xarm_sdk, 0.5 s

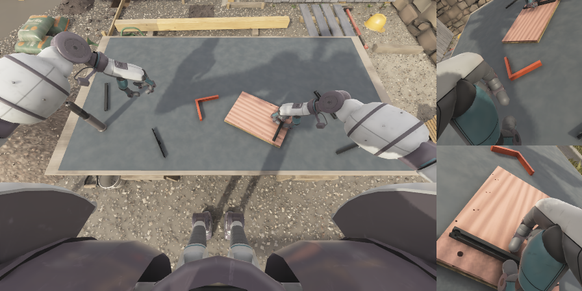R 531 -321 22, -7 2 -100, 53 85 -2, 6, tips 25 39 133, 26 77 135, 9 55 93. L 597 331 174, 0 0 -100, -35 94 0, 10, tips 25 -37 133, 26 -80 136, 9 -55 93. Base. Head 0 68. Camera 130 0 724, 38 0 -93, 0 -100 0
right.set_servo_cartesian([531.3, -321.4, 21.7, -178.9, -3.8, 148.2])
right.set_gripper_position(46)
right.move_thumb(24.5, 39.1, 133.2)
right.move_index(26.4, 77.3, 135.4)
right.move_middle(8.6, 54.6, 92.7)
left.set_servo_cartesian([597.0, 330.5, 174.0, 179.8, 0.1, -159.8])
left.set_gripper_position(70)
left.move_thumb(24.5, -37.1, 133.4)
left.move_index(25.9, -80.0, 135.5)
left.move_middle(8.9, -54.6, 92.6)
base.move(0.0, 0.0, 0.0)
head.move(0.1, 67.9)

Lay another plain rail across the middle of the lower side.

right.set_servo_cartesian([532.2, -321.4, 25.7, -178.9, -3.8, 148.2])
right.set_gripper_position(47)
right.move_thumb(24.6, 39.1, 133.1)
right.move_index(26.0, 77.0, 135.3)
right.move_middle(8.6, 54.7, 93.0)
left.set_servo_cartesian([601.4, 343.4, 173.1, 179.9, -0.1, -151.9])
left.set_gripper_position(20)
left.move_thumb(24.1, -40.1, 132.4)
left.move_index(26.3, -76.5, 134.5)
left.move_middle(8.9, -54.1, 90.9)
